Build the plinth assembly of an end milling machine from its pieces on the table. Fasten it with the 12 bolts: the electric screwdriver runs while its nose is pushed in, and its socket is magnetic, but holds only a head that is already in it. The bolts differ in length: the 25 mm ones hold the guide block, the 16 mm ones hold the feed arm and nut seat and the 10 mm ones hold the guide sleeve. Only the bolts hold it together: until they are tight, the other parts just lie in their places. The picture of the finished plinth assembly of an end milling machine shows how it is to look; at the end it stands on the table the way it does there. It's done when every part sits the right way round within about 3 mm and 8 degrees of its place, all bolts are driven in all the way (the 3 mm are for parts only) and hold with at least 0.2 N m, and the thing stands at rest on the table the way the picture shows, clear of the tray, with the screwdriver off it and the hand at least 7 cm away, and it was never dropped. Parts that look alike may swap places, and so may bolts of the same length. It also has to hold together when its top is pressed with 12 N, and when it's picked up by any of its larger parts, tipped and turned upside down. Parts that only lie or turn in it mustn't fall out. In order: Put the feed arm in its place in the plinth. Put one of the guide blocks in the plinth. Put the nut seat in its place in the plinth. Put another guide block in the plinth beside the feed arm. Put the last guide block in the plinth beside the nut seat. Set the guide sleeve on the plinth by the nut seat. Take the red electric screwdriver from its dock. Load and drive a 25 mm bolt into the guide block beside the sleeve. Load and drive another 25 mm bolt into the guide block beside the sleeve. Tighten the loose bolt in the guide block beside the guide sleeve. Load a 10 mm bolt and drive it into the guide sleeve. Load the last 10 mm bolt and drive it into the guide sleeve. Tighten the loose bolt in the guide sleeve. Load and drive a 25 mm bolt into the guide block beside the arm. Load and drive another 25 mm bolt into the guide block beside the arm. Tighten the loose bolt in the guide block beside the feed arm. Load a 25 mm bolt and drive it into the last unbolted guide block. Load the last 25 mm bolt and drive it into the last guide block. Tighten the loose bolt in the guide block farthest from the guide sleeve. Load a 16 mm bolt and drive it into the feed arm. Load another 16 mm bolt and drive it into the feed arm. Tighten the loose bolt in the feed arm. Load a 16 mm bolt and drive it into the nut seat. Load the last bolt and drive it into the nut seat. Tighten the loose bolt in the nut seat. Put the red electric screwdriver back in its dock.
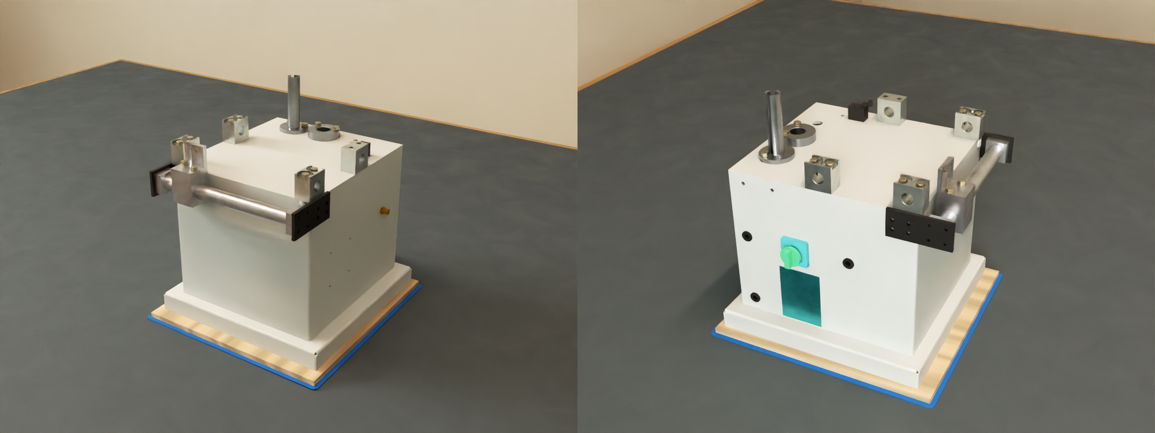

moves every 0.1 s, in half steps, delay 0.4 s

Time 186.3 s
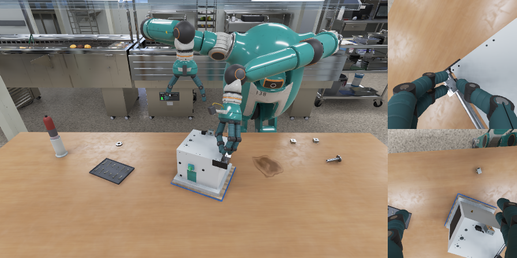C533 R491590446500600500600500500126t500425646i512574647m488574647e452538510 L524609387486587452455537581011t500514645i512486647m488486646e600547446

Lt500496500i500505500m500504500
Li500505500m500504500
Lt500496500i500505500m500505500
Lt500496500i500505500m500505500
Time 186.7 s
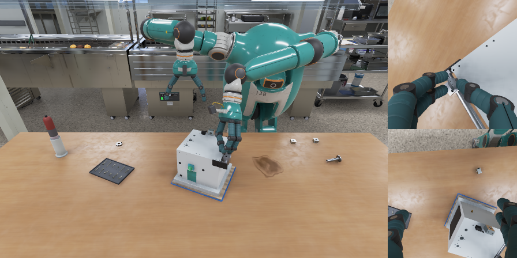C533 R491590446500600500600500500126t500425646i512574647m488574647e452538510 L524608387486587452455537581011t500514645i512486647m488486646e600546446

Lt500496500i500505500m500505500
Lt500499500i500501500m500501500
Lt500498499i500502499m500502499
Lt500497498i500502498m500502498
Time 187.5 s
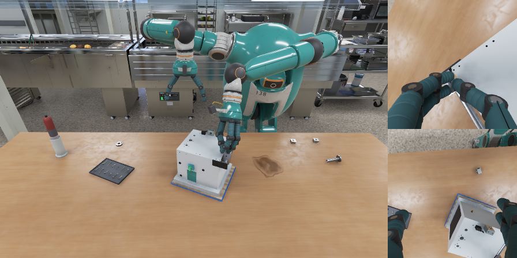C533 R491590446500600500600500500126t500425646i512574647m488574647e452538510 L524608387486587452455537581000t500508645i512495646m488493647e600546446

hold
hold
hold
hold
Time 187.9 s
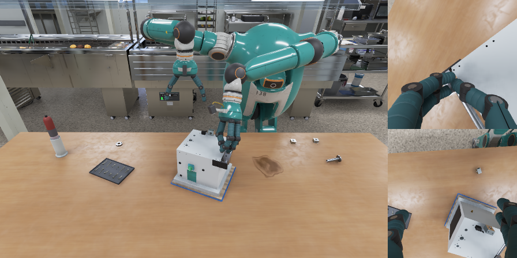C533 R491590446500600500600500500126t500425646i512574647m488574647e452538510 L524608387486587452455537581000t500507645i512496645m488493646e600546446

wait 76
L501500502
L501500502498500501500
L501500502496500501500
L499500503492500503500
L499500503491500504500
L502502503489502502500
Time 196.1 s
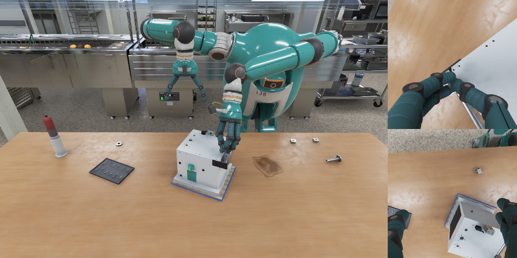C533 R491590446500600500600500500126t500425646i512574647m488574647e452538510 L524608388486587452455537581000t500507645i512497646m488493646e600546445

L501502504491502501500
L499502503494500502500
L501502502497500502500
L501502502
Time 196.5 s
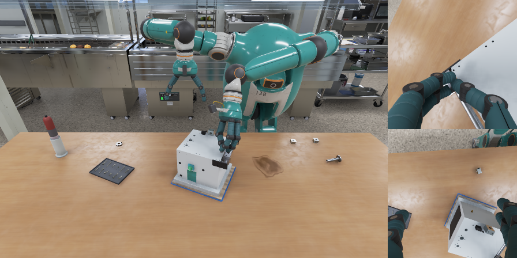C533 R491590446500600500600500500126t500425646i512574647m488574647e452538510 L524608388484583447454541579000t500507645i512497646m488493646e603544444

L502502499
L500502500
hold
hold
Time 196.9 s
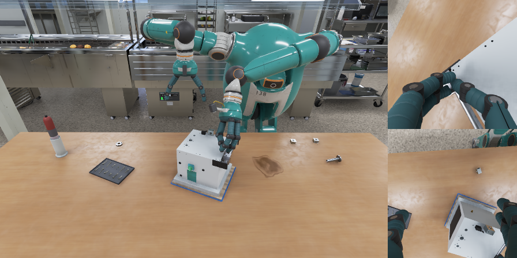C533 R491590446500600500600500500126t500425646i512574647m488574647e452538510 L525609389483581444455544577000t500507645i512497646m488493646e604543443

hold
hold
hold
hold
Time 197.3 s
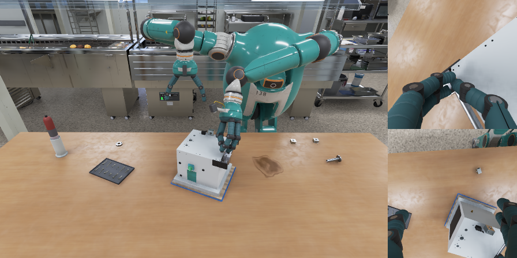C533 R491590446500600500600500500126t500425646i512574647m488574647e452538510 L525609388483581444455544577000t500507645i512497646m488493646e604543443

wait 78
Lm500503499
hold
Lt500499500i500501500m500502500
L500500500t500501500i500499500m500500499
L500498500t500502500i500498500m500498500
L500496500t500501500i500499500m500500499
Li500499500m500499500
L499496498t500502500i500497500m500497500
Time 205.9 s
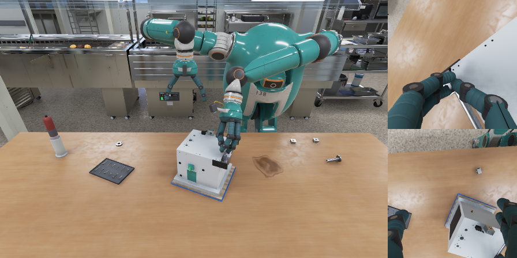C533 R491590446500600500600500500126t500425646i512574647m488574647e452538510 L525609389483581444455544577000t500507645i512497646m488493646e604543443

Lt500506500i500491500m500494500
hold
hold
Li500497501m500499501
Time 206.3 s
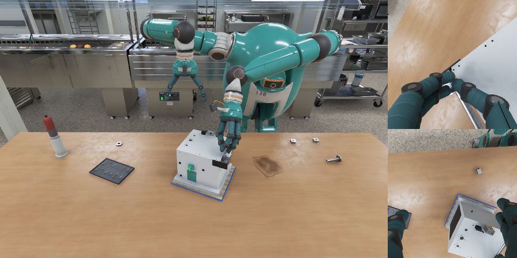C533 R491590446500600500600500500126t500425646i512574647m488574647e452538510 L525608388483581444455544577000t500509645i512495646m488492646e604543443

hold
hold
hold
hold
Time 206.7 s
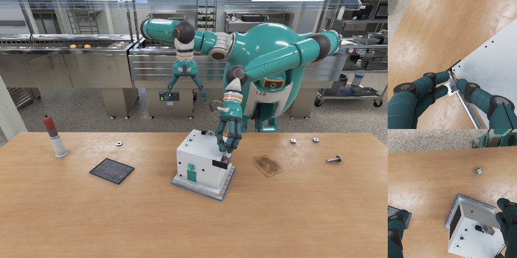C533 R491590446500600500600500500126t500425646i512574647m488574647e452538510 L524608388483581444455544577011t500515645i512486647m488486647e604543444

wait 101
L500498500
L498490501
L501478502t500501501i500499500m500499500
L506466506501496502500
L518468512504488507500t500507500i500493500m500493500
L538482528513472516500t500507500i500493500m500493500
L558498543519456525500t500505500i500495500m500495500
L573512552526442531500t500507500i500493500m500493500
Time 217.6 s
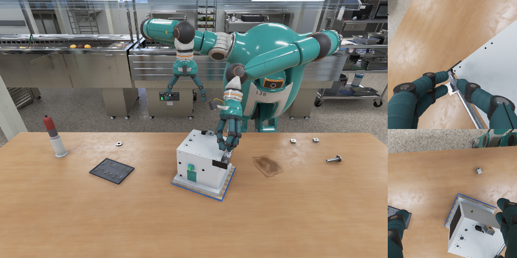C533 R491590446500600500600500500126t500425646i512574647m488574647e452538510 L525605389483581444454544577012t500515646i512486647m488486647e605540443

L581520556528436532500t500505500
L584524561528432532500
L584524564527430530500
L584526561528428527500
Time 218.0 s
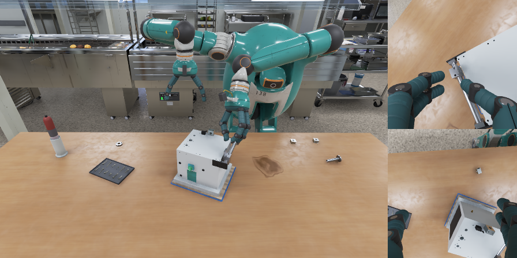C533 R491590446500600500600500500126t500425646i512574647m488574647e452538510 L534602396484584448431528567025t500521646i512480647m488480647e616533438

L582530561528428524500
L582534561527428523500
L580534562526428521500
L582532561524426518500
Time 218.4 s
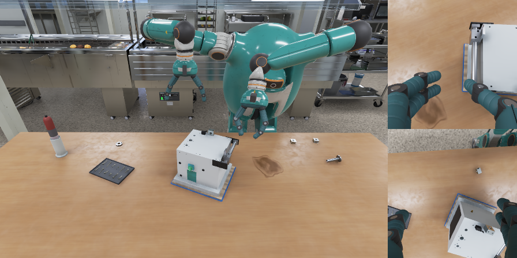C533 R491590446500600500600500500126t500425646i512574647m488574647e452538510 L552607409487590458404499527034t500526646i512475647m488475647e633532433

L582532561524424515500
L580536562523424513500
L580538562522424512500e558522500
L580540562520424508500
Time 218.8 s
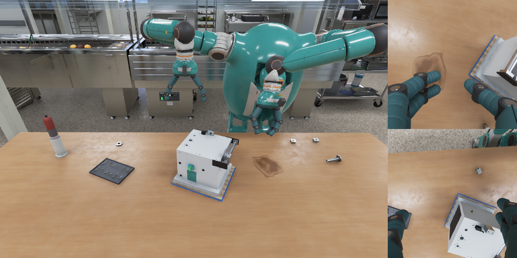C533 R491590446500600500600500500126t500425646i512574647m488574647e452538510 L569614422490595470406482472034t500526646i512475647m488475647e648536431

L578540563521424506500
L576540560519426504500
L575542558518428502500
L575544558517428501500e560536515
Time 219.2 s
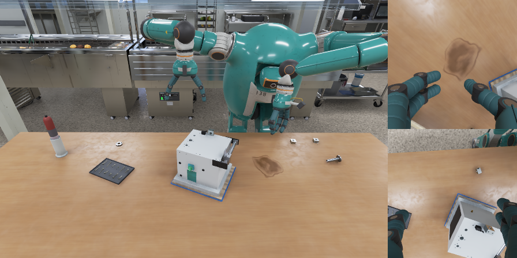C533 R491590446500600500600500500126t500425646i512574647m488574647e452538509 L587621436494598482438482424034t500526646i512475647m488475647e661541431

L573544555516430499500
L563544547513440498500
L548544535511456498500
L527532518506476498500
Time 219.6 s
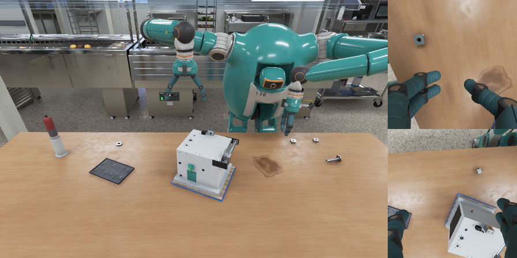C533 R491590446500600500600500500126t500425646i512574647m488574647e452538510 L604630449498600493488493401034t500526646i512475647m488475647e674549433

L510520508503490498500
hold
hold
hold
